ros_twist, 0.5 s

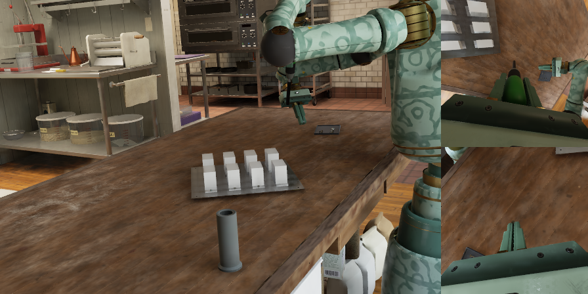R 525 -178 80, -43 38 -82, 66 75 0, 2. L 429 125 336, 26 -31 -91, 27 -88 38, 34. Base. Camera -202 1546 476, 52 -82 -25, -85 -52 -7

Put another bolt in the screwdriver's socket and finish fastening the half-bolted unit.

right_twist: {linear: {x: 0.011, y: 0.123, z: 0.009}, angular: {x: 0.24, y: 0.19, z: -0.53}}
right_gripper: {position: 0.000}
left_twist: {linear: {x: 0.051, y: -0.174, z: -0.129}, angular: {x: -0.22, y: -0.15, z: -0.22}}
left_gripper: {position: 0.001}
cmd_vel: {linear: {x: 0.000, y: 0.000}, angular: {z: 0.000}}
